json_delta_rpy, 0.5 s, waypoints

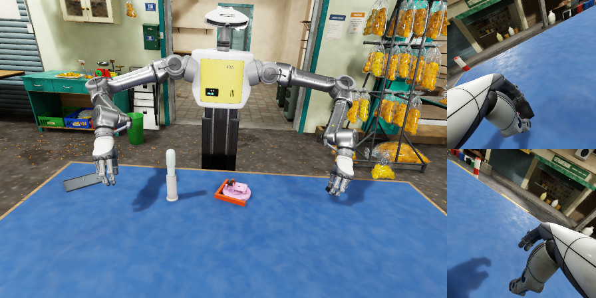R 633 -364 133, 10 15 -98, 98 16 13, 71, tips 11 7 134, 26 93 136, 7 95 136, -11 43 71. L 516 497 53, 4 -21 -98, -100 5 -5, 29, tips 15 -28 134, 26 -73 136, 7 -73 136, -11 -46 62. Base. Camera 1391 39 628, -90 -1 -43, -3 100 5

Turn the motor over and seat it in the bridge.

{"right": {"position": {"x": 36.6, "y": 11.4, "z": 9.3}, "rotation": {"roll": 8.0, "pitch": 12.2, "yaw": -13.3}, "grip": 0.45, "thumb": {"thumb_x": 1.7, "thumb_y": 12.2, "thumb_z": 0.0}, "index": {"index_x": 0.0, "index_y": -13.5, "index_z": 0.0}, "middle": {"middle_x": 0.0, "middle_y": -15.5, "middle_z": 0.0}, "ring": {"ring_x": 0.0, "ring_y": 0.0, "ring_z": 0.1}}, "left": {"position": {"x": 35.2, "y": -108.6, "z": 24.7}, "rotation": {"roll": -20.0, "pitch": 1.3, "yaw": 5.0}, "grip": 0.14, "thumb": {"thumb_x": 2.0, "thumb_y": -6.8, "thumb_z": -1.1}, "index": {"index_x": -0.8, "index_y": 3.3, "index_z": -1.3}, "middle": {"middle_x": -0.4, "middle_y": 4.2, "middle_z": -2.1}, "ring": {"ring_x": 0.1, "ring_y": 0.8, "ring_z": 0.8}}, "base": {"forward": 0.0, "left": -0.4, "turn_left": 0.0}}
